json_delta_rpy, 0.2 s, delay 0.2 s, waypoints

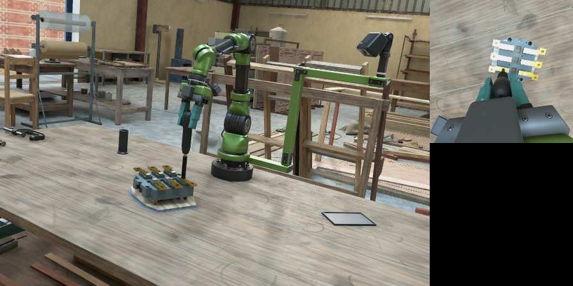R 387 34 263, 25 -1 -97, -6 -100 0, 35. Camera 1481 820 532, -83 -51 -23, -54 83 10

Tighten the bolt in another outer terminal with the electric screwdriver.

{"arm": {"position": {"x": 0.0, "y": 0.0, "z": -4.8}, "rotation": {"roll": -0.6, "pitch": -0.2, "yaw": 0.1}, "grip": 0.00}}
